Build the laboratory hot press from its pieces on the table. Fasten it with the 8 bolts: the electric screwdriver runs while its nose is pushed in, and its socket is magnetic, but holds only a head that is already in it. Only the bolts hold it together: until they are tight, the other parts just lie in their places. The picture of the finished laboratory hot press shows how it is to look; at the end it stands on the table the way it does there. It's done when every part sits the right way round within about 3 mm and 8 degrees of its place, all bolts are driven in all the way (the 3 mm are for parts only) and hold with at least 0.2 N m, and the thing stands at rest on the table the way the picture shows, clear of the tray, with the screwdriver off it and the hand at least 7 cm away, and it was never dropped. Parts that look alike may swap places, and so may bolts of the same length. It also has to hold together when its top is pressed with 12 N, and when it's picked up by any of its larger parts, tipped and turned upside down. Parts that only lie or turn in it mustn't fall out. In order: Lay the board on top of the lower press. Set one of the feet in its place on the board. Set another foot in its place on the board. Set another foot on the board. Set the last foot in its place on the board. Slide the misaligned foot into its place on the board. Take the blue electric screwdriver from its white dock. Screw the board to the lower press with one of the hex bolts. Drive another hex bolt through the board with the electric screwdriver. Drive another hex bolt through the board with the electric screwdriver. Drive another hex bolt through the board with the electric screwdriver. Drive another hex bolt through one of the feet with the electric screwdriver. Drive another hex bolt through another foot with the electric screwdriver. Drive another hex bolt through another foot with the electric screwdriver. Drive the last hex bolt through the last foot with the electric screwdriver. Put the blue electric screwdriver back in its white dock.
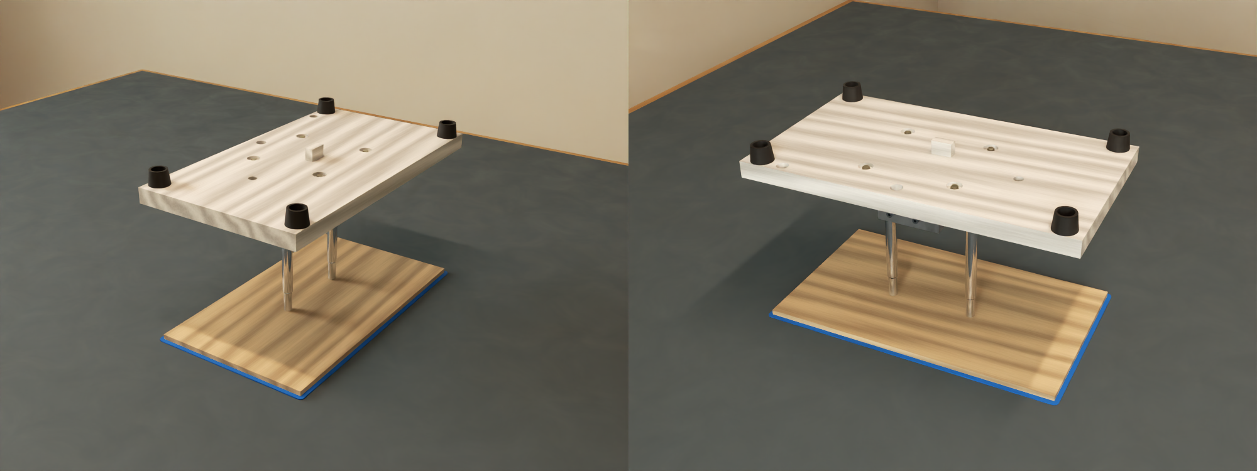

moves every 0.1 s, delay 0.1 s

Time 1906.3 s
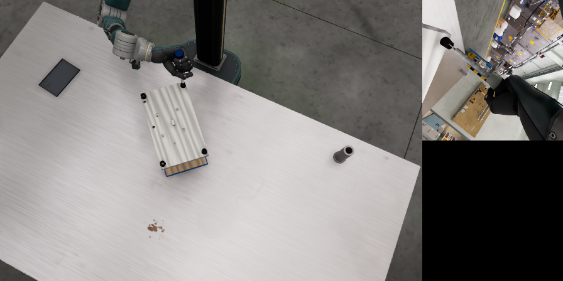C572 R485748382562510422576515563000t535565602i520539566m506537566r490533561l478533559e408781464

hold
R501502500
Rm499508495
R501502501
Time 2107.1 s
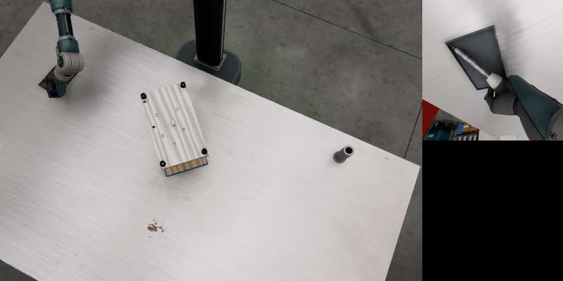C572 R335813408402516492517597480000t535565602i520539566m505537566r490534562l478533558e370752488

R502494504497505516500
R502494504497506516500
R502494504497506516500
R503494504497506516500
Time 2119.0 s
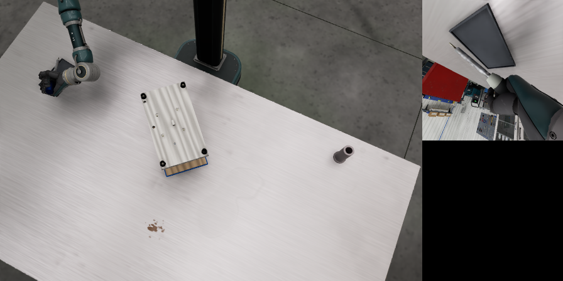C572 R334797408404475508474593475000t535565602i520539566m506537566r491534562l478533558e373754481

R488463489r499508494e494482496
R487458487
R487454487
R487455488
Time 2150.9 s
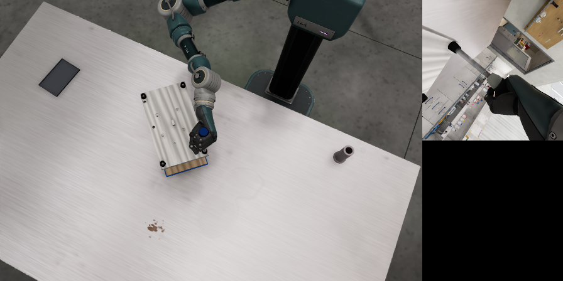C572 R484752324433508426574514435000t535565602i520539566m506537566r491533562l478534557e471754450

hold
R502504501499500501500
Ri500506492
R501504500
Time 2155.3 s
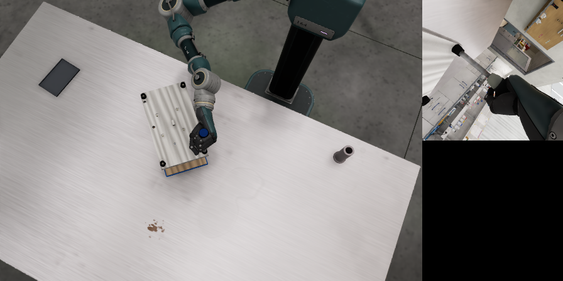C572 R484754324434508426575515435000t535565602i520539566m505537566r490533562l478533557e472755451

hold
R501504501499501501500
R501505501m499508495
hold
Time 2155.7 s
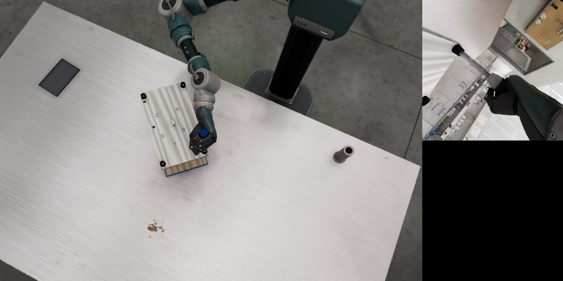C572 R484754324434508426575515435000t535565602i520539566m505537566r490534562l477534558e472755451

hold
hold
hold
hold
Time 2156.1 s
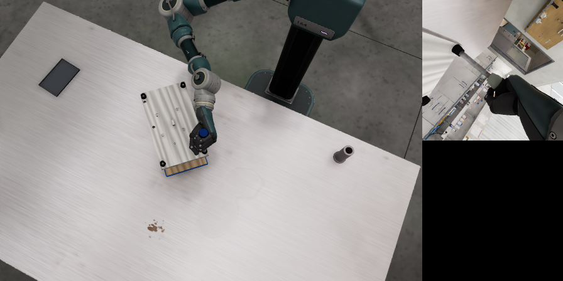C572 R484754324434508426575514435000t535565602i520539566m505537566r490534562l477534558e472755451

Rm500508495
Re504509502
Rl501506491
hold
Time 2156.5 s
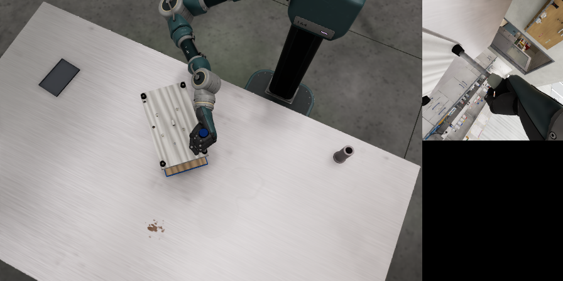C572 R484754324434508426575514435000t535565602i520539566m505537566r490534562l477534558e472756451

Rr500509494
hold
Rm500508495
hold
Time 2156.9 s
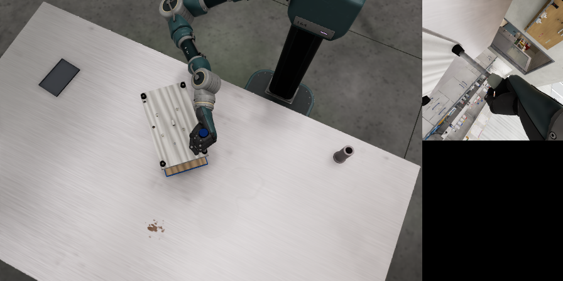C572 R484754324434508426575515435000t535565602i520539566m505537566r491534562l478533557e472756451

hold
hold
Rr499509495
hold
hold
hold
Ri501506491r498509494
hold
Rm500508495
hold
hold
hold
Ri500506491
hold
hold
Rr499509495
hold
Rl500506492
hold
Ri500506492
hold
Rm500509495
Rr500509494
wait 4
Rr499509495l501506492
hold
hold
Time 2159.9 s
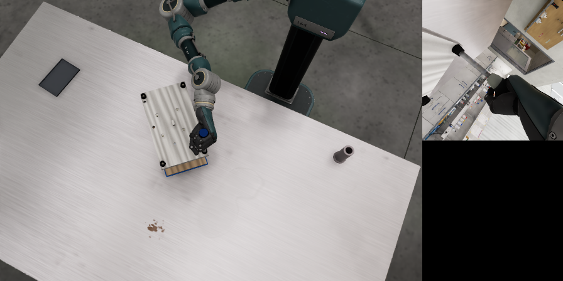C572 R484754324434508426575514435000t535565602i520539566m506537566r491534562l478533557e472756451

hold
hold
Rr498509495
R502502500
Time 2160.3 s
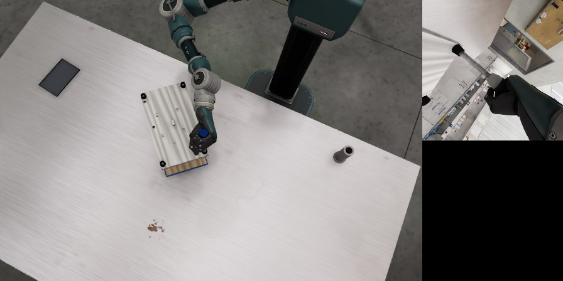C572 R484754324434508426574514435000t535565602i520539566m506537566r491534562l478533557e472756451

R502500500
R502498500500500500500
R501496500m499509496
R501494501r499509494
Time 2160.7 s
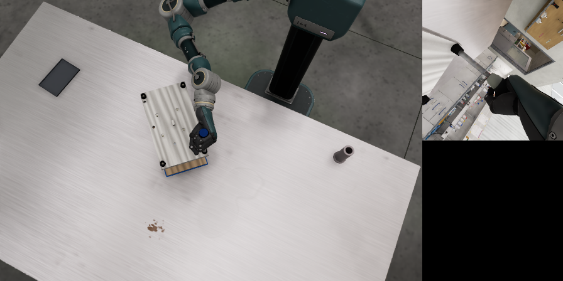C572 R484753324434509426575515435000t535565602i520539566m506537566r490534562l478533557e472755450

R502491501
R502488501
R502489501
R501489501
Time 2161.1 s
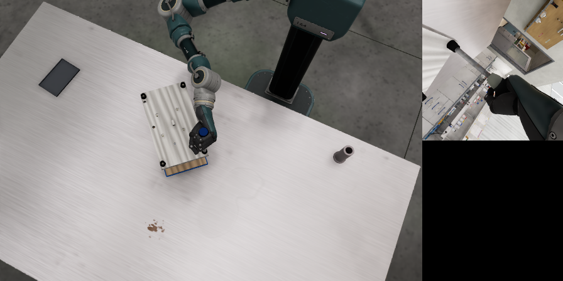C572 R484750324434508426574515435000t535565602i520539566m505537566r491534562l478533557e471754450

R501488500
R502491500m500508495
hold
R502498501
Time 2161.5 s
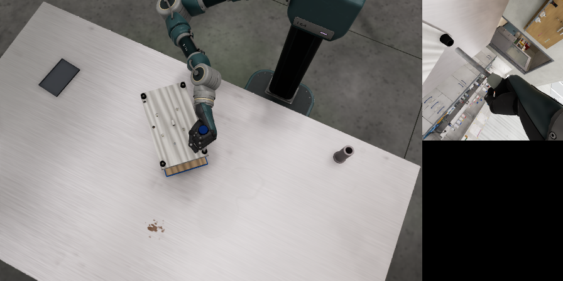C572 R484746324433508426574515435000t535565602i520539566m505537566r491533562l478533557e471752449

hold
hold
hold
Rl500506492
hold
hold
hold
hold
hold
hold
hold
hold
hold
hold
hold
hold
Rr499509494
hold
Rl501506492
hold
hold
hold
hold
hold
hold
Rl500506492
hold
hold
Rr499509495
hold
hold
hold
hold
hold
hold
hold
hold
Ri500506491
hold
hold
hold
hold
hold
hold
Rr499508494
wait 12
Rr498509495
hold
hold
hold
hold
hold
hold
hold
Rr499509495
hold
hold
Rr499509494
hold
R502499500
R507496498501499499500
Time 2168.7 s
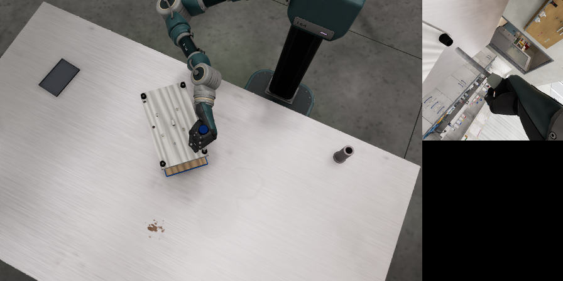C572 R484746324433508426574515435000t535565602i520539566m505537566r491533562l478533557e471752449

R513493495501498499500
R523493492502497499500
R531496489502495498500
R539503487502494498500
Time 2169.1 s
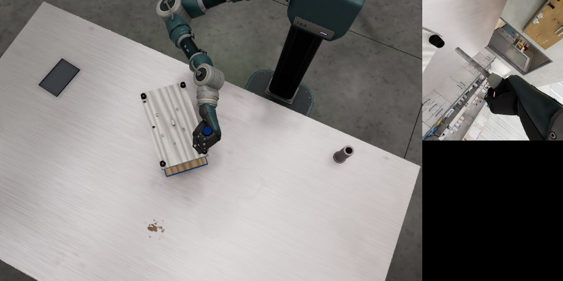C572 R491745321436510424577515438000t535565602i520539566m505537566r491533562l478533557e471752443

R544512487502493498500
R549517488502492498500
R550516488502492498500
R551515489502492498500
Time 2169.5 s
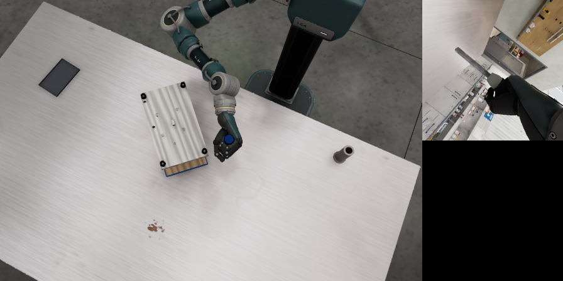C572 R509750315445513418583514446000t535565602i520539566m505537566r491533562l478533557e477758433

R552515490502491499500
R553514493501491499500
R553513495501492499500
R553511497501492499500
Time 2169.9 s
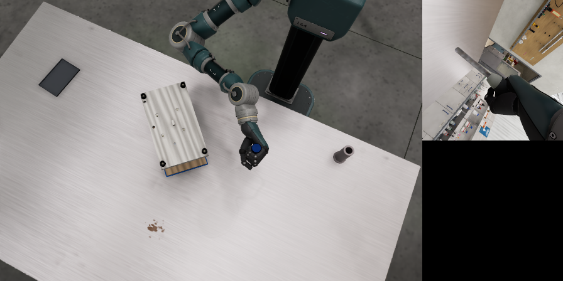C572 R531756310455515412589513457000t535565602i520539566m505537566r491533562l478533557e484765424

R553509498501491499500
R553507499501491499500
R554507500500491500500m499508495
R555507502500491500500l501506493
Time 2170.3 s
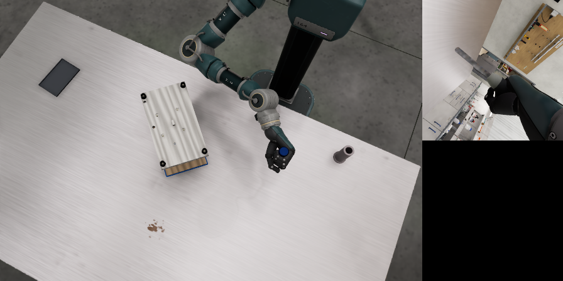C572 R553760309466517407594513468000t535565602i520539566m505537566r491533562l478533557e493769416

R555506504500491500500
R555504507500491500500
R556503509499491500500
R556501510499491500500m500508495
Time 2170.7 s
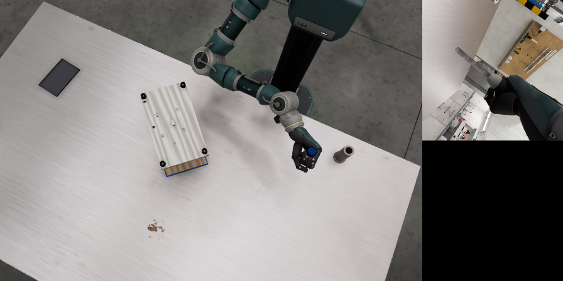C572 R576763310478516404597513480000t535565602i520539566m505537566r491534562l478534558e504773409

R554500509499491500500
R552498511499491500500l500506492
R551497513499491500500
R550497516498491501500
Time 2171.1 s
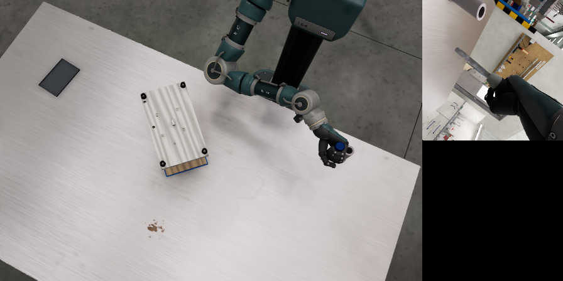C572 R598762314490513401599513492000t535565602i520539566m505537566r491533562l478534558e515775402

R548500518498492501500
R542503517498493500500
R535506514499494500500
R525508510499495500500
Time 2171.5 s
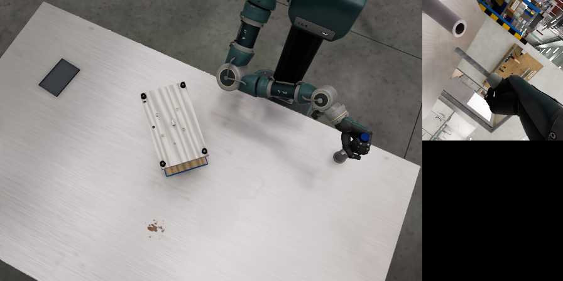C572 R617763320501510400599514502000t535565602i520539566m505537566r491533562l478534558e524778400

R517506507499497500500
R509504504500498500500
Rr500509495
R501500501
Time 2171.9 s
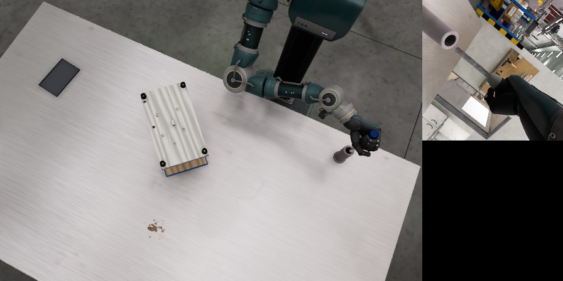C572 R624765323505509400599514506000t535565602i520539566m505537566r491533562l478534558e527779400

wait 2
Rr499509494
hold
R500499501500500501500
Rr498509494
hold
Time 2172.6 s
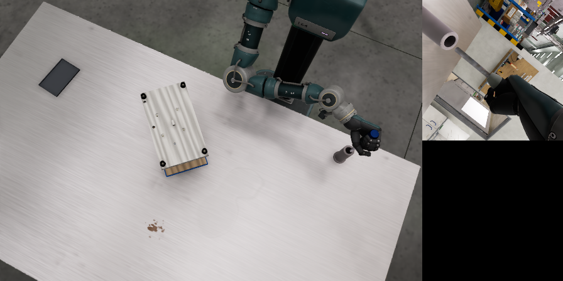C572 R624765323505509400599515506000t535565602i520539566m505537566r491534562l478534558e527779400

hold
hold
hold
hold
Rm500509495
Rr499509495
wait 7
Rl500506491
hold
hold
hold
hold
Rr499508494
hold
Rl500506492
hold
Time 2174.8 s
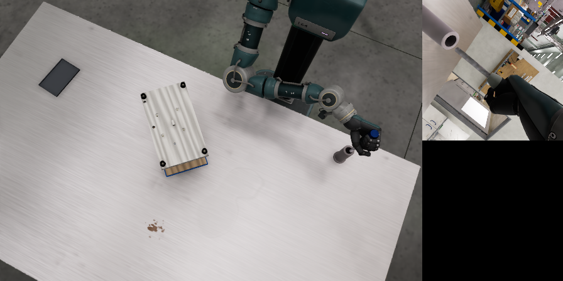C572 R624765323505509400599515506000t535565602i520539566m506537566r490533562l478533557e527779400

hold
hold
hold
Rr498509495
hold
hold
hold
hold
Rm499509495
hold
Rr499509495
hold
hold
Rl501506492
hold
hold
hold
Rr499509494
hold
Rl500506492
hold
hold
hold
hold
Rm500509495
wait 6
Rr499509495
hold
R501500502
R501504504
R502510506
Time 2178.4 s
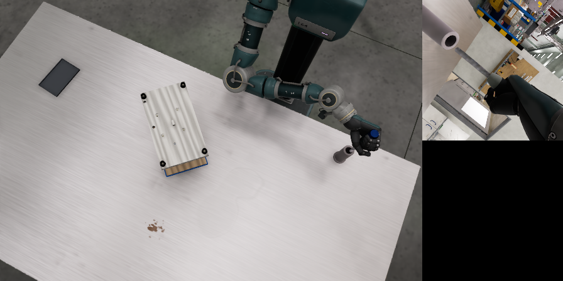C572 R624766323505509400599515506000t535565602i520539566m505537566r491534562l478533557e527779401

R501516506l500506493
R501520504
R501525502
R501528501
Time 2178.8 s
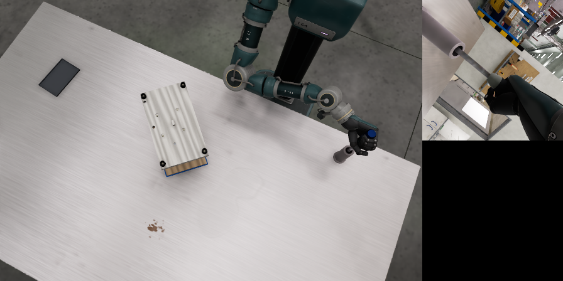C572 R624773325505509400599515506000t535565602i520539566m505537566r491534562l478534558e527784405

R500530501
R499528501
R499523501
R500517501l501506492
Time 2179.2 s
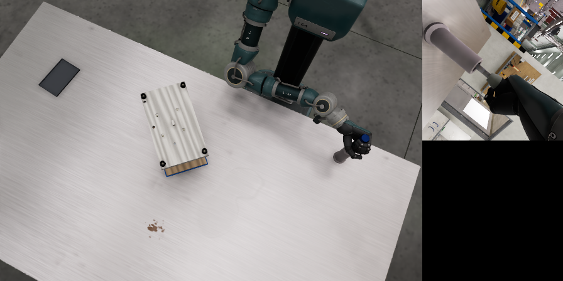C572 R624785325505509400599515506000t535565602i520539566m505537566r491534562l478534558e528788412

R501509501
R501503501
hold
Rl500506492
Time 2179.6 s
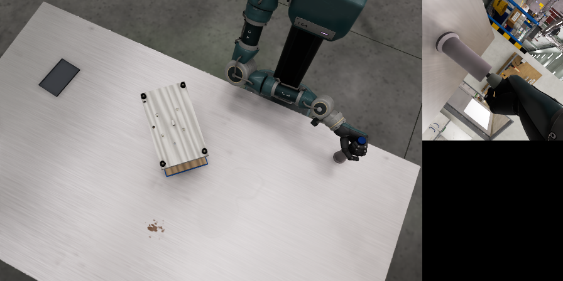C572 R624788325505509400599515506000t535565602i520539566m505537566r491534562l478534558e529789413

hold
hold
Rr499508494
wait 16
Rl500505491
Rr498509495
hold
Ri500506492l500506492
hold
Rr499509495
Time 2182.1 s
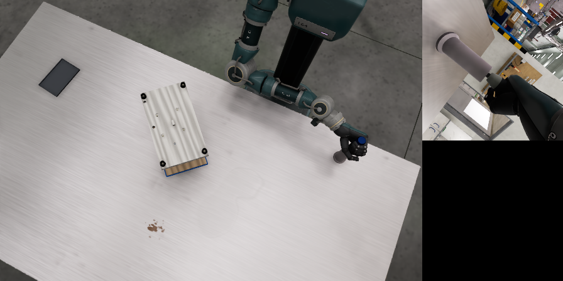C572 R624788325505509400599515506000t535565602i520539566m505537566r490533562l478533557e529789413

hold
R500500499
R500501498
R501502499
R501503500
R501504501
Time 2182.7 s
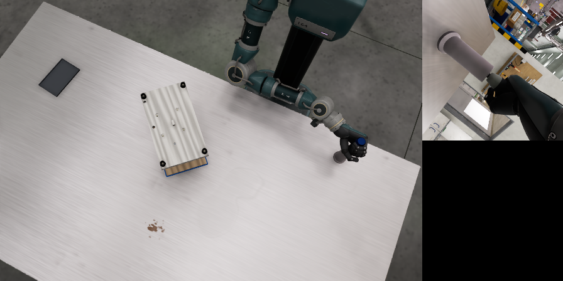C572 R624789324505509400599515506000t535565602i520539566m505537566r490534562l478533557e529789413

R501504501
R501503501
R501503500l501506492
R500503500
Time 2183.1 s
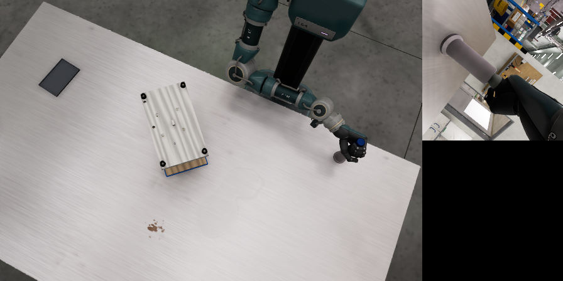C572 R624791324505509400599515506000t535565602i520539566m505537566r490534562l478533557e530790414

R500503501
R501498500
R501497500
hold
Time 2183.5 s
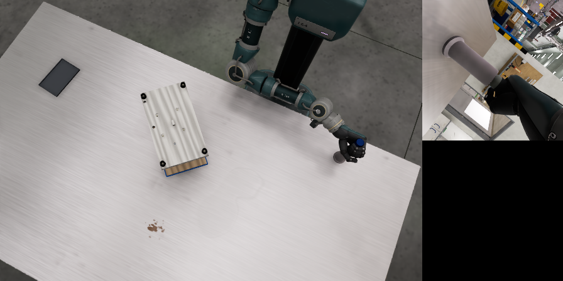C572 R624791324505509401599515506000t535565602i520539566m505537566r490534562l478534557e530790413

Rr499509494
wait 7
Rl500506493
hold
Rr499509495
hold
hold
hold
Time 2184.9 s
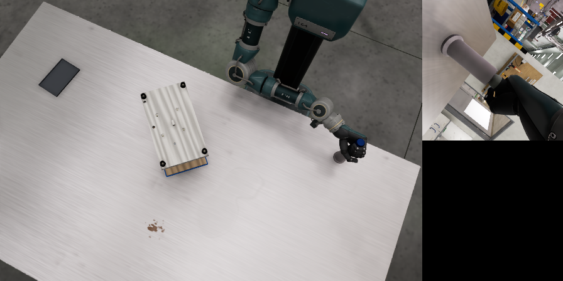C572 R624791324505509400599515506000t535565602i520539566m505537566r491534562l478534558e530790414

hold
hold
Rl500506492
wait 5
Ri500506491
hold
hold
hold
hold
Rr499508494
R500498501
R500496502
R500494502
R500495502
R500499501
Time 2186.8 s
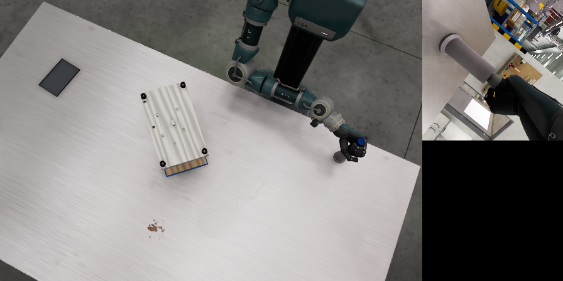C572 R624789324505509400599515506000t535565602i520539566m505537566r491533562l478534558e529789413

R501502501
R501503501
R501503501
R500504501
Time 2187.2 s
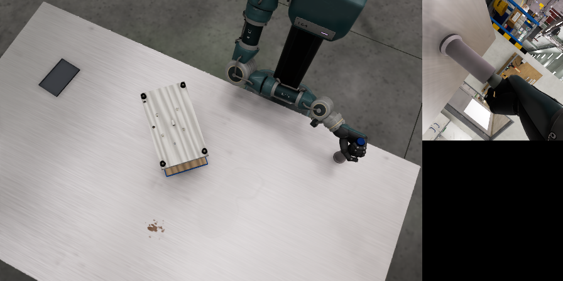C572 R624791324505509400599515506000t535565602i520539566m505537566r491533562l478534558e529790414

R500504501
R500503501r498509495
R501503501
R501503501
